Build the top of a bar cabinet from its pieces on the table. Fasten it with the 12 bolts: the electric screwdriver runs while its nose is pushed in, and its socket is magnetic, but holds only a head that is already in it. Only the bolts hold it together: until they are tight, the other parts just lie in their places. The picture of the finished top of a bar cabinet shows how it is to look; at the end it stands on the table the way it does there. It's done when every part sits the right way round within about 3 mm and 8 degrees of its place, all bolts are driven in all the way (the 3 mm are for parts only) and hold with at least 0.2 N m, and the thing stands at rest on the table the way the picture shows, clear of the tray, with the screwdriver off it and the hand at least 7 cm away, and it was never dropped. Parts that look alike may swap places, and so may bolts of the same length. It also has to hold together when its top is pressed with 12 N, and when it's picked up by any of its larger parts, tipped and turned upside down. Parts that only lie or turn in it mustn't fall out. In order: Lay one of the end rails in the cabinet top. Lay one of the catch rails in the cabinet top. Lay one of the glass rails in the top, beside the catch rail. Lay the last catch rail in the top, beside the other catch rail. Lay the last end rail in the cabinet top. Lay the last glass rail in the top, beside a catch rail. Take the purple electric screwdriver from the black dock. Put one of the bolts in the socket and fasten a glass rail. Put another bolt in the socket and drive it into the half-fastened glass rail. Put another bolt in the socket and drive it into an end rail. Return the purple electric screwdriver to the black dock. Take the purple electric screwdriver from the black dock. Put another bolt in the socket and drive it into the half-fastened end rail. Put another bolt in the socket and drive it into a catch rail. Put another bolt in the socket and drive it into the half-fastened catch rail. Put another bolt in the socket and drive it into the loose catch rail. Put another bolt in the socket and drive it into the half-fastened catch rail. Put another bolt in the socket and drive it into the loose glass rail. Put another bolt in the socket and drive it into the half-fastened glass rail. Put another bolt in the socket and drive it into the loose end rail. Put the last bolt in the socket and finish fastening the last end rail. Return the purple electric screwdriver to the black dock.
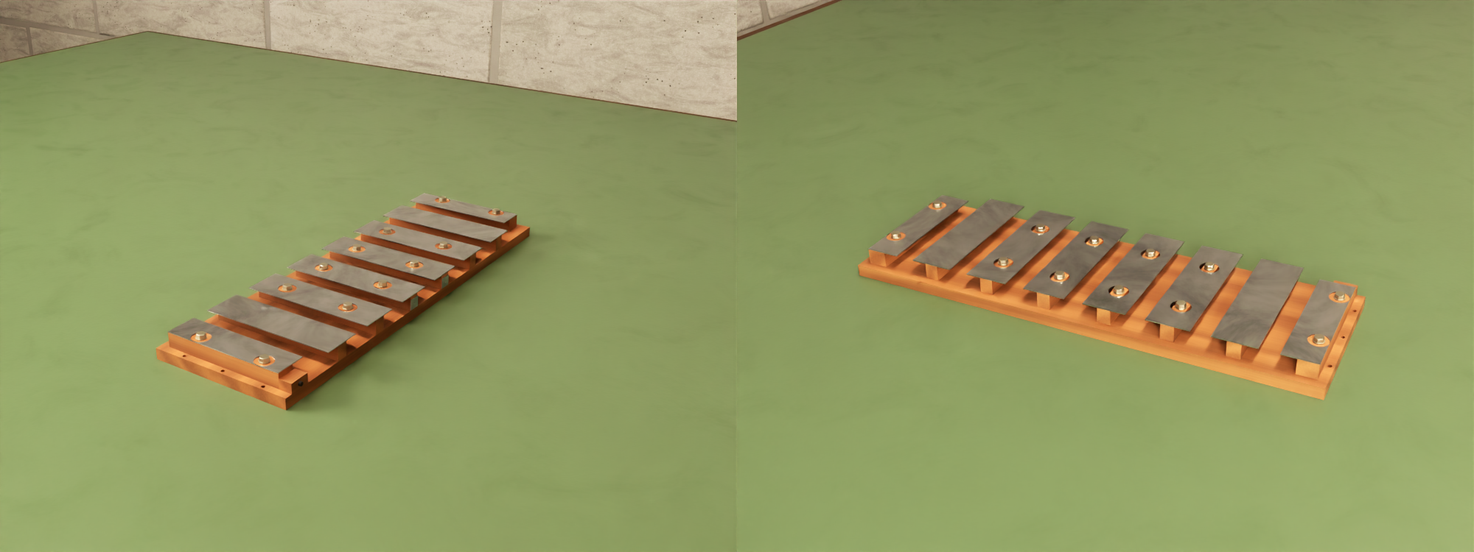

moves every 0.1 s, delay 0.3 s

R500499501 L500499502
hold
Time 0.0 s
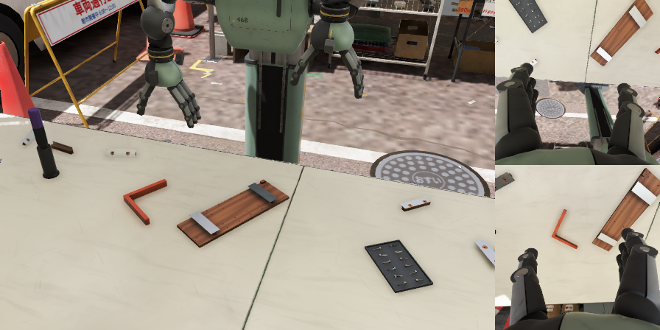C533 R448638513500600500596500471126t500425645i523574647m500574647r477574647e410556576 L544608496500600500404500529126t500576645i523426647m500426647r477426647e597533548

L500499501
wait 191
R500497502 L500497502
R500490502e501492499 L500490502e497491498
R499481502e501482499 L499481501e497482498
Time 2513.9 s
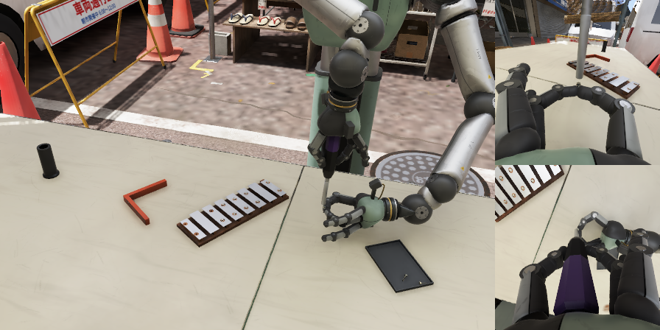C533 R548647475497600508596501529021t500479644i523587642m500517645r477578645e515552533 L547684475400500497497499600000t500508629i523422645m500495630r477423645e659641534

hold
hold
hold
hold
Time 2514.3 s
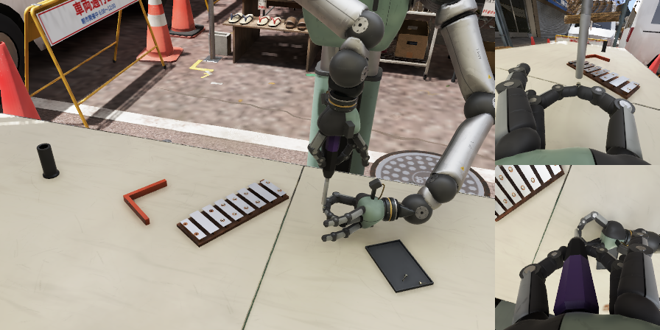C533 R548647475497600508596501529021t500479644i523587642m500517645r477578645e515552533 L547684475400500497497500600000t500508629i523422645m500495630r477423645e659641534

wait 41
R500499502
R499501502
R499503502
R499504503
R500503503
R500501502
Rt500523490
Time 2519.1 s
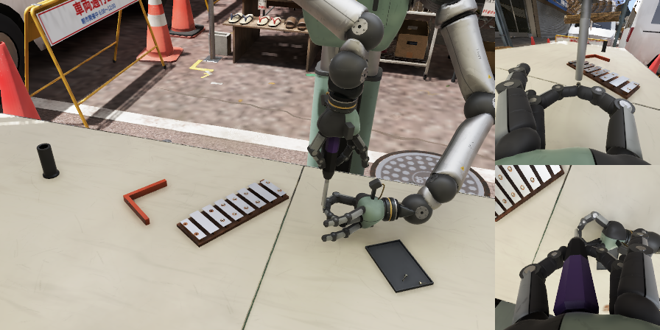C533 R548648475497600508596501529021t500479644i523587642m500517645r477578645e515553532 L547684475400500497497500600000t500508629i523422645m500495630r477423645e659641534

R499499502
hold
hold
hold
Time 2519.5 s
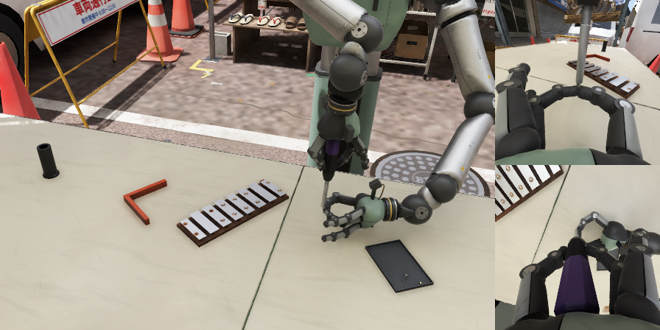C533 R548649475497600508596501529021t500479644i523587642m500517645r477578645e515554532 L547684475400500497497500600000t500508629i523422645m500495630r477423645e659641534

hold
hold
hold
hold
hold
Lt500497498
hold
hold
Lm500506496
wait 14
R500497502
hold
hold
Lt500496497
hold
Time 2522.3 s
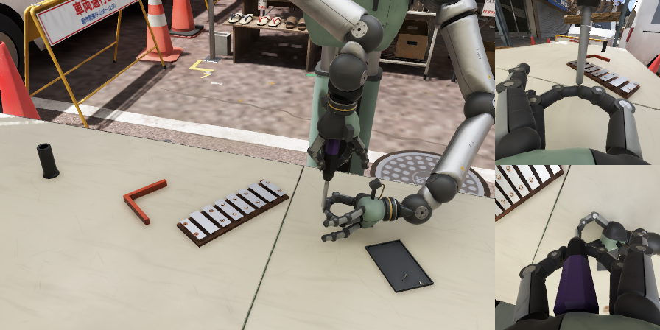C533 R548649475497600508596501529021t500479644i523587642m500517645r477578645e515553532 L547683475400500497497500600000t500508629i523422645m500495630r477423645e659641534

hold
hold
hold
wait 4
R499497502
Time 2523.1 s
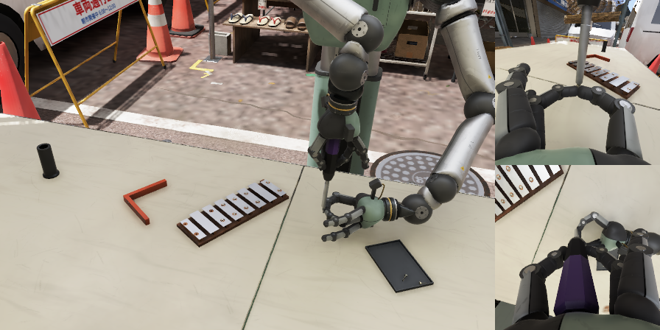C533 R548649475497600508596501529021t500479644i523587642m500517645r477578645e515553532 L547684475400500497497500600000t500508629i523422645m500495630r477423645e659641534

hold
R499497501500501500500 Lm500506497
R500497502499506500500
R501497502499511500500
R501498502499512500500
R501498502499510501500
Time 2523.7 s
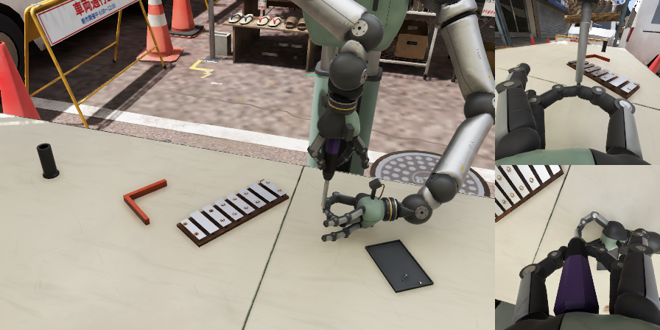C533 R548648475497600508597501525021t500479644i523587642m500517645r477578645e514553532 L547684475400500497497499600000t500508629i523422645m500495630r477423645e659641534

hold
R500499502500501500500
hold
hold
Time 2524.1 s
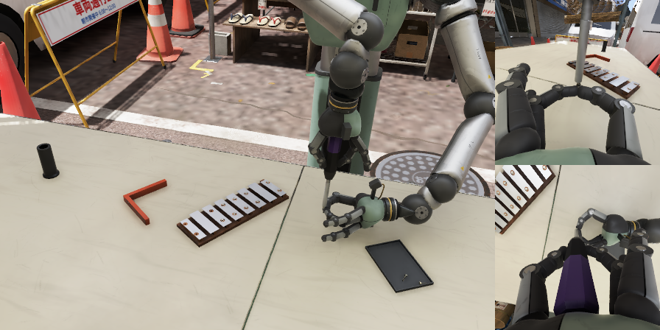C533 R548648475497600507599502512021t500479644i523587642m500517645r477578645e514554532 L547684475400500497497500600000t500508629i523422645m500495630r477423645e659641534

R499498502
hold
hold
hold
hold
hold
hold
hold
hold
hold
Lm500505497
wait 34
Lt500496497
R500499502
R500501502
R500502502
R499501502
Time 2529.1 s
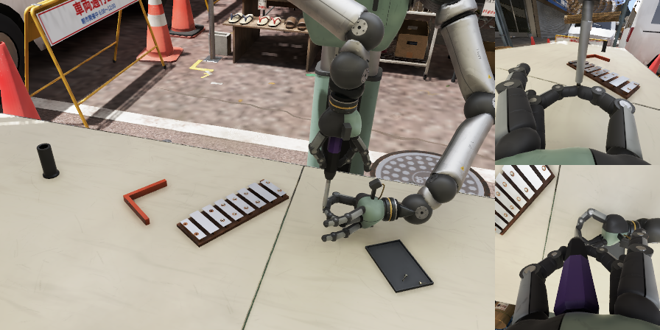C533 R549648475497600507599502512021t500479644i523587642m500517645r477578645e514554532 L547684475400500497497500600000t500508629i523422645m500495630r477423645e659641534

hold
hold
hold
hold
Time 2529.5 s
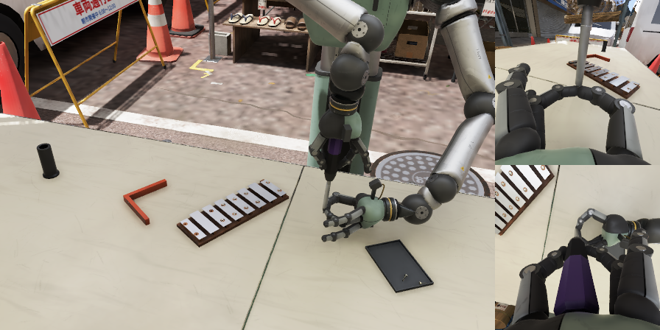C533 R549649475497600507599502512021t500479644i523587642m500517645r477578645e514555532 L547684475400500497497500600000t500508629i523422645m500495630r477423645e659641534

hold
hold
hold
hold
Rm500466481
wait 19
R499497502
hold
R500497502
hold
hold
hold
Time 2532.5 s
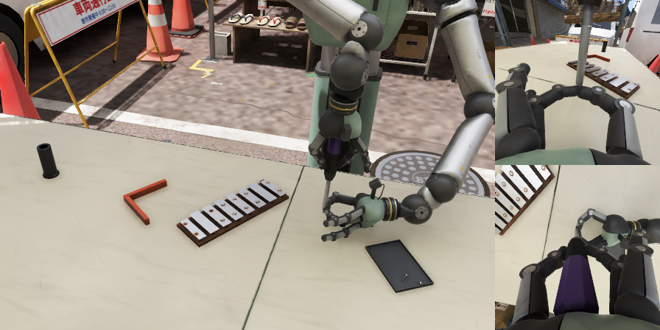C533 R549649475497600507599502512021t500479644i523587642m500517645r477578645e514555532 L547683475400500497497500600000t500508629i523422645m500495630r477423645e659641534

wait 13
Lm500505498
hold
hold
Li500499499m500504498r500498499
Li500496498r500496498
Li500495497r500495498
Li500495498r500495498
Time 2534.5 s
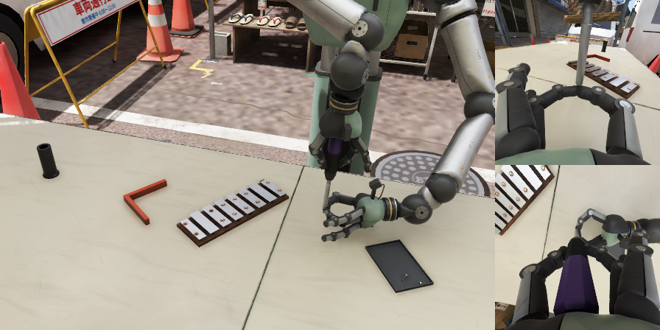C533 R549648475497600507599502512021t500479644i523587642m500517645r477578645e514555532 L547684475400500497497500600000t500508629i523422645m500495631r477422645e659641534

hold
Li500498499r500498499
hold
Li500499499
hold
